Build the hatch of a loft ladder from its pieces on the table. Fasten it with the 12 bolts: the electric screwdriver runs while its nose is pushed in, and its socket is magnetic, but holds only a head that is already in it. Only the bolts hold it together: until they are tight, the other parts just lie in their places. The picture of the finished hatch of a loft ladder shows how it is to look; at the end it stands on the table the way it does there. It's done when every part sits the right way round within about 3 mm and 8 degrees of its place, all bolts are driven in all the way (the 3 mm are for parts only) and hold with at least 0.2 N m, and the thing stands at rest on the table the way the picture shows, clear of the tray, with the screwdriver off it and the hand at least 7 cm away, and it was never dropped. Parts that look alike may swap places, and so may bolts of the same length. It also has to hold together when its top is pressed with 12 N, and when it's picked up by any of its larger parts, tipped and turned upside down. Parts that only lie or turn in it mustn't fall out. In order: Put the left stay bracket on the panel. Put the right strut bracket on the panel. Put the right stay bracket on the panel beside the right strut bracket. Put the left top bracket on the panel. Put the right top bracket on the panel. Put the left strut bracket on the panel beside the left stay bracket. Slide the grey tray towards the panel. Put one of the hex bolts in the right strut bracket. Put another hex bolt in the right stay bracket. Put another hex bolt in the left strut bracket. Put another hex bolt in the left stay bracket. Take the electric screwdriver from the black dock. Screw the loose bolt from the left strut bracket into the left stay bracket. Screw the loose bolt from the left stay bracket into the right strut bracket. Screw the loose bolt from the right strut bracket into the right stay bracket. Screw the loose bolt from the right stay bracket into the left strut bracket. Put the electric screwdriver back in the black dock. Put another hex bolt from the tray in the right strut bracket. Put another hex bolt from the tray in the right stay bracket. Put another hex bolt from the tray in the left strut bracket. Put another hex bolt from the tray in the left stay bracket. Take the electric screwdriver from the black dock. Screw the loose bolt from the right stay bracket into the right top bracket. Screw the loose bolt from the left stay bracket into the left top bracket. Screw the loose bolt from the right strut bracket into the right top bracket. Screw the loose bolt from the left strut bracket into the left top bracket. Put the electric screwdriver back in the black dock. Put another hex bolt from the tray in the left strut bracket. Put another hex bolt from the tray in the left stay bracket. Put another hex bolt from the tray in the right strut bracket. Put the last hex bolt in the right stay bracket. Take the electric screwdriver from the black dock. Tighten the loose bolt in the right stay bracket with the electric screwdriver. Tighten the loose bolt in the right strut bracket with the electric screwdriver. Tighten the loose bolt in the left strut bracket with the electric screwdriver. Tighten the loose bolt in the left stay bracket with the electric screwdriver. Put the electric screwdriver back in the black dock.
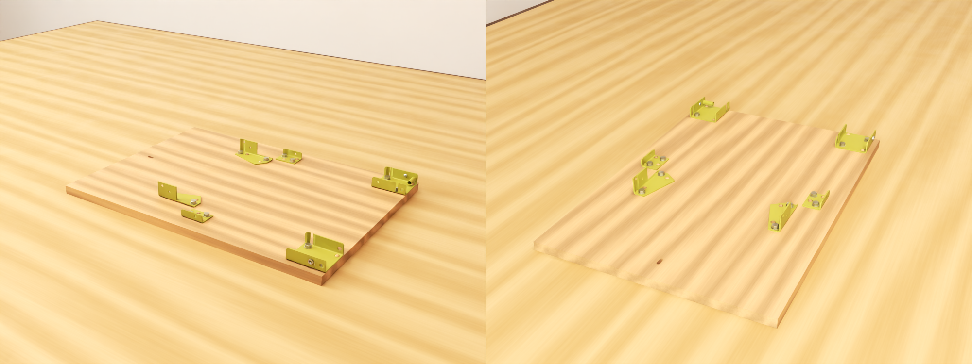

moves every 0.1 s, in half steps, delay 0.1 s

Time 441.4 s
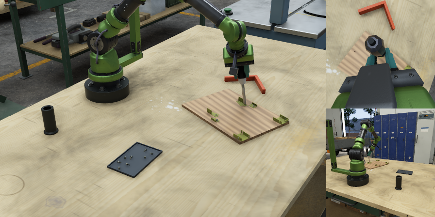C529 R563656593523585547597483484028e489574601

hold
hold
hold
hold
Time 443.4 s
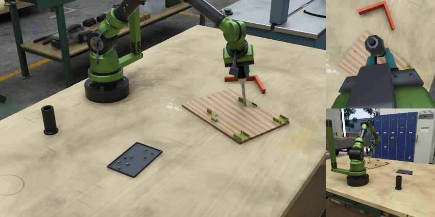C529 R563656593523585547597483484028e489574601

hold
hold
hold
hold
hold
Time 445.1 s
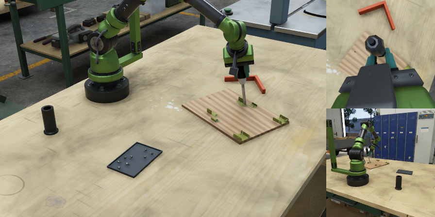C529 R563656593523585547597483484028e489574601

hold
hold
hold
hold
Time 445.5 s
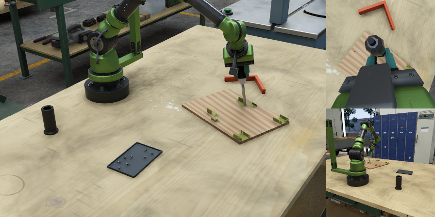C529 R563656593523585547597483484028e489574601

hold
R497500500
hold
R496500499
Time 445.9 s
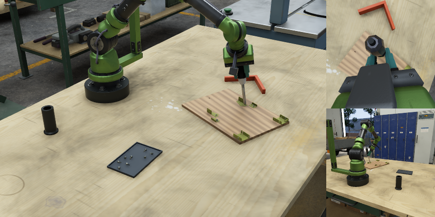C529 R563656593523585547597483484028e489574601

hold
R499500499
hold
hold
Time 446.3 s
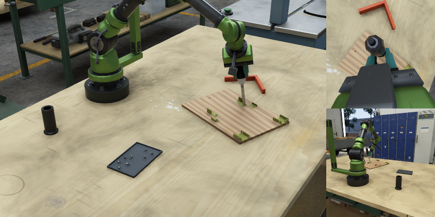C529 R562656592523585547597483484028e488574601

R499502499
hold
hold
hold
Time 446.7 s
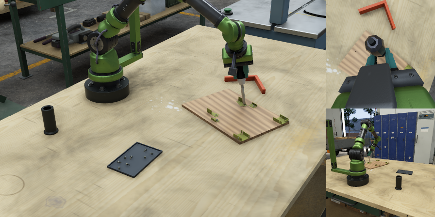C529 R562656592523585547597482484028e488574600

hold
hold
hold
hold
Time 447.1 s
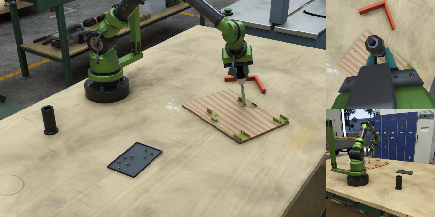C529 R562656592523585547597482484028e488574600

hold
hold
hold
hold
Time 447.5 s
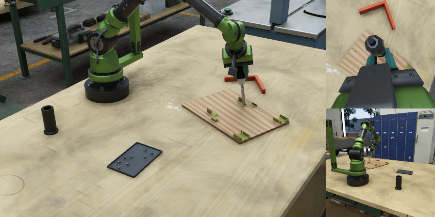C529 R562656592523585547597482484028e488574600

hold
hold
hold
hold
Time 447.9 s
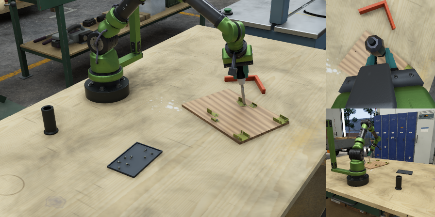C529 R562656592523585547597482484028e488574600

hold
hold
hold
hold
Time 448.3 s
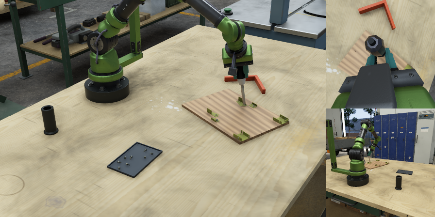C529 R562656592523585547597482484028e488574600

hold
hold
hold
hold
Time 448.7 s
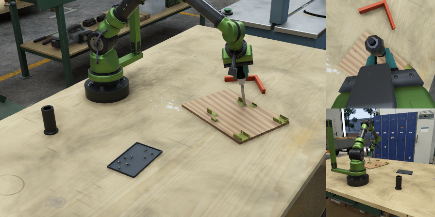C529 R562656592523585547597482484028e488574600

hold
hold
hold
hold
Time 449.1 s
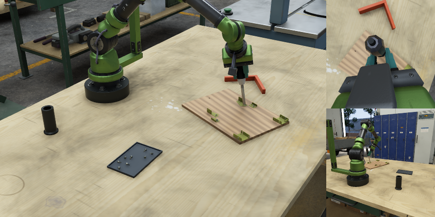C529 R562656592523585547597482484028e488574600

hold
hold
hold
hold
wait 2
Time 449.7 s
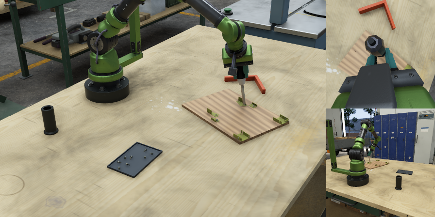C529 R562656592523585547597482484028e488574600

hold
hold
hold
hold
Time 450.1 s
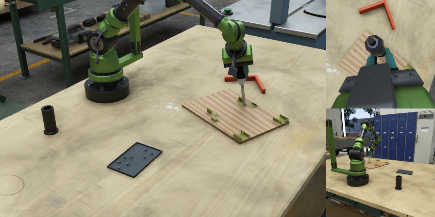C529 R562656592523585547597482484028e488574600

hold
hold
hold
hold
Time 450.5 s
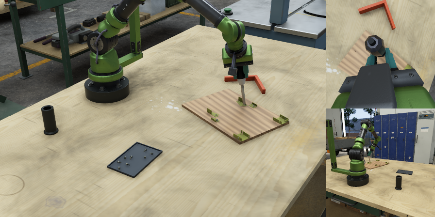C529 R562656592523585547597482484028e488574600

hold
hold
hold
hold
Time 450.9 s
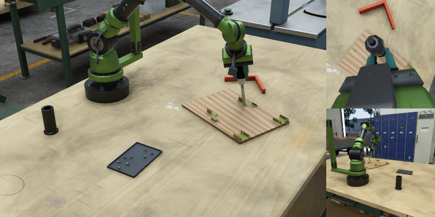C529 R562656592523585547597482484028e488574600

hold
hold
hold
hold
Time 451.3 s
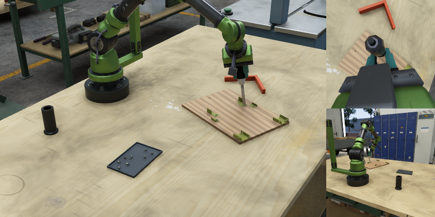C529 R562656592523585547597482484028e488574600

hold
hold
hold
hold
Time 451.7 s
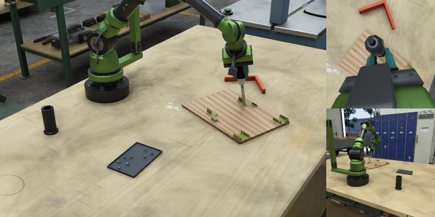C529 R562656592523585547597482484028e488574600

hold
hold
hold
hold
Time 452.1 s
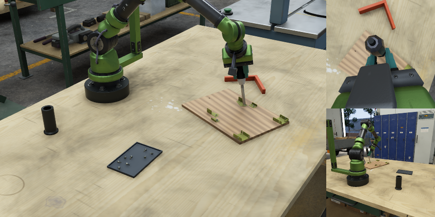C529 R562656592523585547597482484028e488574600

hold
hold
hold
hold
hold
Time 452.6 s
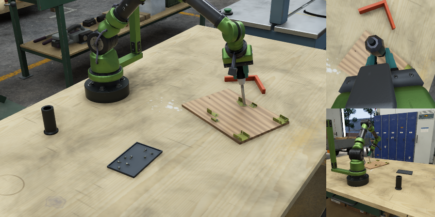C529 R562656592523585547597482484028e488574600

hold
hold
hold
hold
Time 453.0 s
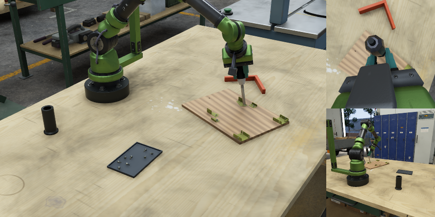C529 R562656592523585547597482484028e488574600

hold
hold
hold
hold
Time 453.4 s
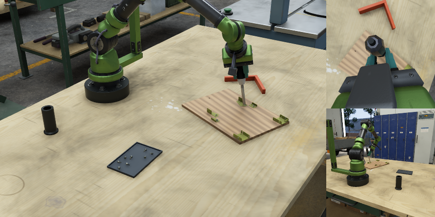C529 R562656592523585547597482484028e488574600

hold
hold
hold
hold
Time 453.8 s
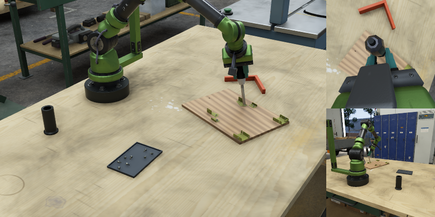C529 R562656592523585547597482484028e488574600

hold
hold
hold
hold
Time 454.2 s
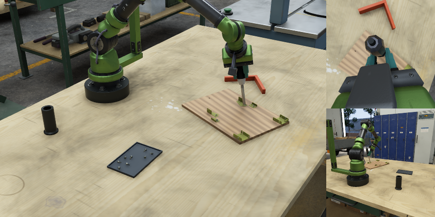C529 R562656592523585547597482484028e488574600

hold
hold
hold
hold
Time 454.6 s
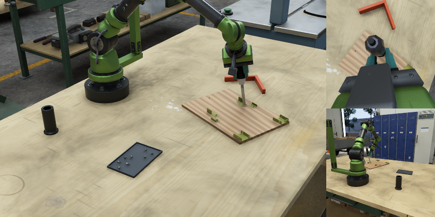C529 R562656592523585547597482484028e488574600

hold
hold
hold
hold
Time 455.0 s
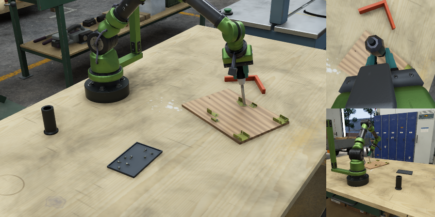C529 R562656592523585547597482484028e488574600

hold
hold
hold
hold
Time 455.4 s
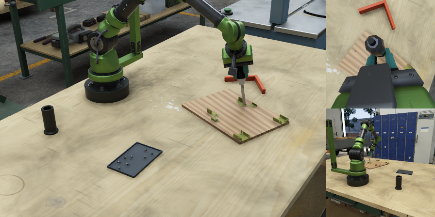C529 R562656592523585547597482484028e488574600

hold
hold
hold
hold
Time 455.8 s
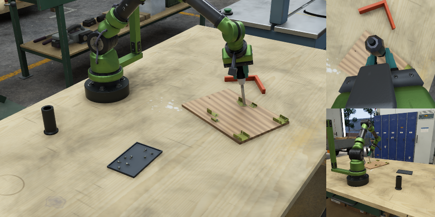C529 R562656592523585547597482484028e488574600

hold
hold
hold
hold
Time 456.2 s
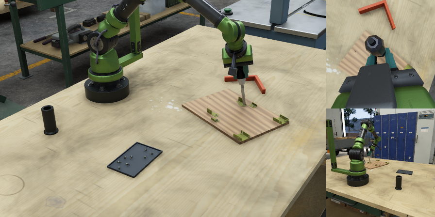C529 R562656592523585547597482484028e488574600

hold
hold
hold
hold
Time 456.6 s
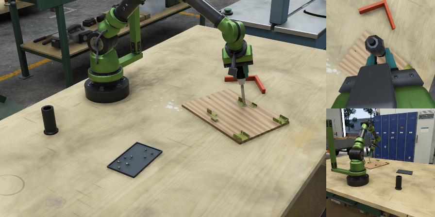C529 R562656592523585547597482484028e488574600

hold
hold
hold
hold
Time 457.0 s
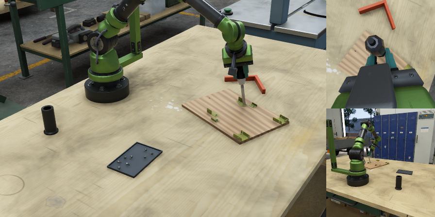C529 R562656592523585547597482484028e488574600

hold
hold
hold
hold
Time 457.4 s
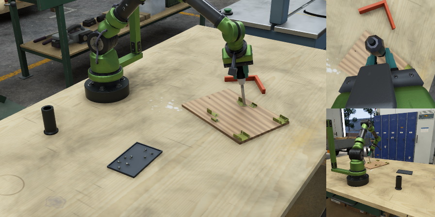C529 R562656592523585547597482484028e488574600

hold
hold
hold
hold
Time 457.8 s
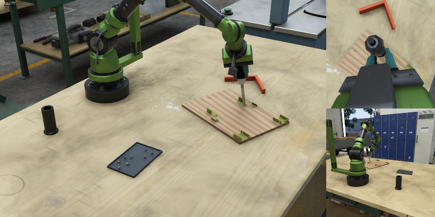C529 R562656592523585547597482484028e488574600

hold
hold
R493504502500498494500e495494506
R479508502498494482500
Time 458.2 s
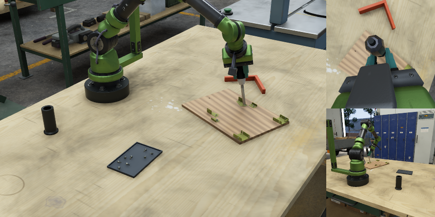C529 R562656592523585547597482484028e488574600

R472510507492494473500
R472512512488496475500
R476514513484498479500
R481514512484500482500
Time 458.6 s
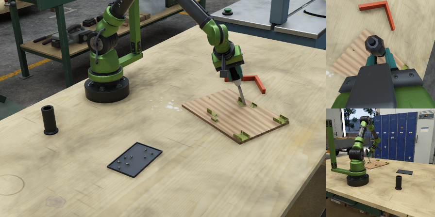C529 R558658594538582542592463489028e480567602

R485514510485500486500e472486501
R488514507488500489500e475492485
R493508504494500495500e482496481
R499502499500500503500
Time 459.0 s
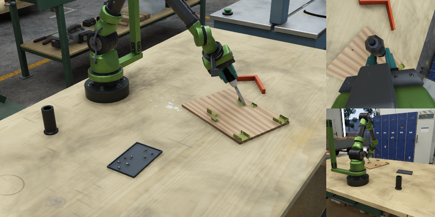C529 R554661596550580533586449494028e473563602

R505498494503500508500
R510496493507500512500
R510494493509502514500
R507494493507502512500
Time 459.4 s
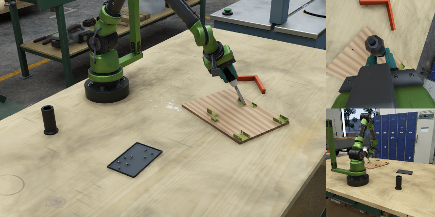C529 R555660595546581536588453493028e474564601

R504494496506502508500
R500496500
R499494501
R496492502
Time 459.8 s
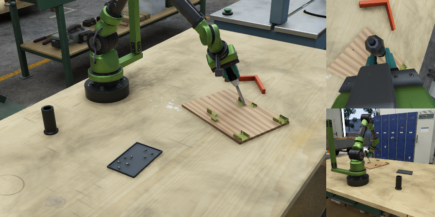C529 R556659595543582538590457491028e476565600

R496490502
R497490503
R496488504
R496486504
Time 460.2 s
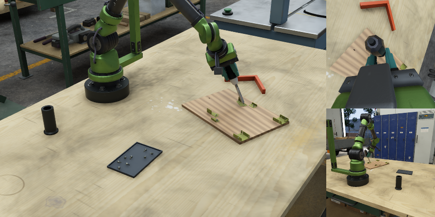C529 R555658595542582538590458491028e475565601

R496488504
R496490504
R497492503
hold
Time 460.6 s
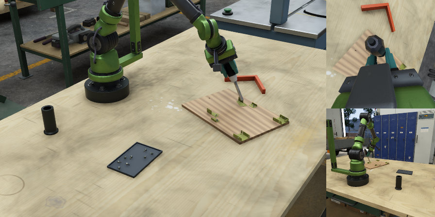C529 R554655596542582538590458491028e473563602

hold
hold
hold
hold
hold
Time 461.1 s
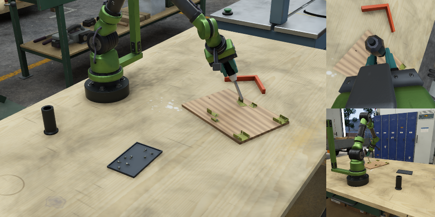C529 R554655596542582538590458491028e473563602

hold
hold
hold
hold
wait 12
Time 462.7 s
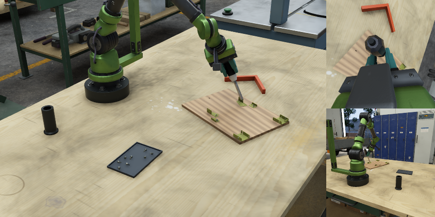C529 R554655596542582538590458491028e473563602

hold
hold
hold
hold
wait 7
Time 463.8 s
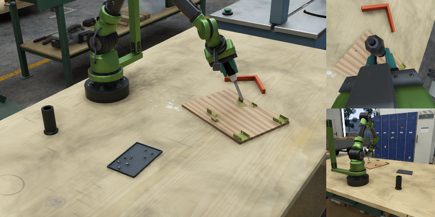C529 R554655596542582538590458491028e473563602

hold
hold
hold
hold
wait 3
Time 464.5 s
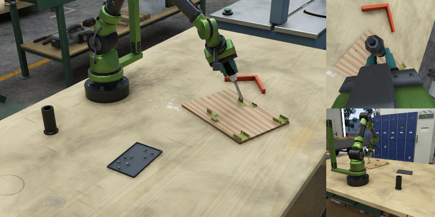C529 R554655596542582538590458491028e473563602

hold
hold
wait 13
R501498499501500501500
R506498497506504503500
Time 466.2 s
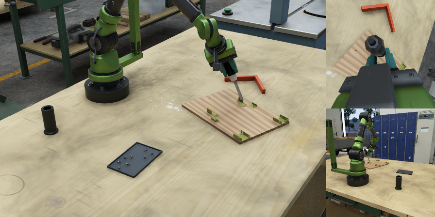C529 R554655596542582539590458491028e473563602

R511496494510512504500
R521492489516520509500
R526492486522526512500
R531492485523532513500
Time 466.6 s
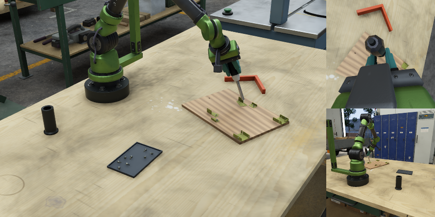C529 R558654594542581542591465477028e475565601

R531494485523534513500
R529494486522534512500
R528496485522536512500
R528498485520538511500
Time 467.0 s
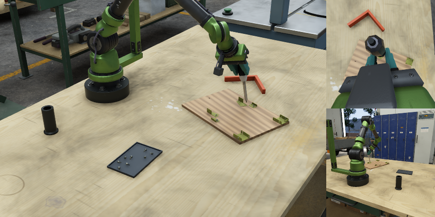C529 R564653591545578544584480449028e480568599

R526498486517538511500
R525500488515538511500
R522500488512536508500
R518498490509530505500
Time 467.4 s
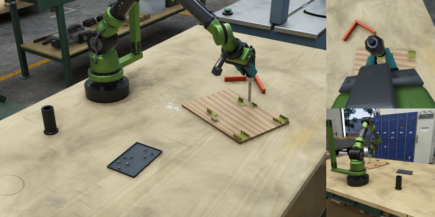C529 R570653588550576540567495426028e483570599

R512498493506522505500
R508498497503514503500
R504498498501506501500
hold
